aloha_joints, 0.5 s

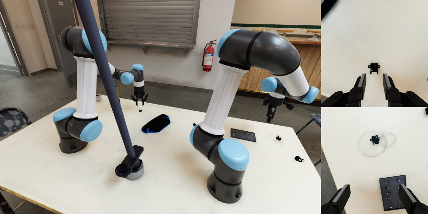R joints -39 13 109 122 90 -119, 552 -649 128, 0 1 -100, -98 18 0, 85. L joints 7 16 115 131 90 33, 553 225 73, 1 0 -100, -44 90 0, 32. Camera -506 -309 682, 83 28 -48, 33 -94 1
[0.124, 0.282, 2.009, 2.293, 1.574, 0.579, 0.38, -0.687, 0.226, 1.906, 2.128, 1.569, -2.081, 1.00]

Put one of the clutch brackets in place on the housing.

[0.124, 0.347, 2.036, 2.386, 1.574, 0.571, 0.38, -0.687, 0.226, 1.906, 2.128, 1.569, -2.081, 1.00]
